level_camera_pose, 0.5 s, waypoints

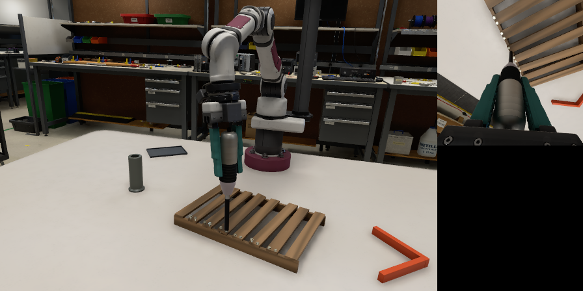R 28 247 608, 10 98 -17, 89 -1 46, 36. Camera 428, 1 31 95, 100 -3 0
R507562402510598483589499546036

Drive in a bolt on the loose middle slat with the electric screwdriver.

R506560402508598484589500546026
